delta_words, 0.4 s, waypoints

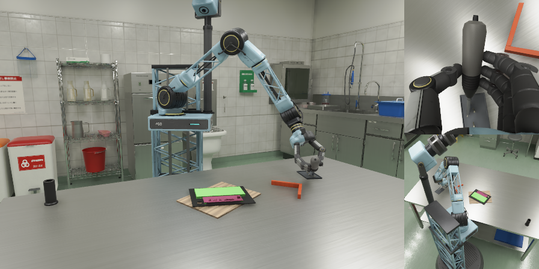R 512 350 1197, 22 76 -61, -93 35 10, 31, tips 0 -28 175, 30 27 177, 0 26 177, -30 26 178. Base. Camera 444, 0 17 98, 100 0 0

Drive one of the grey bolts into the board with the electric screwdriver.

R right 4 away 10 cw 1 close 15t500529488i500485496m500485495r500482494 B500500500
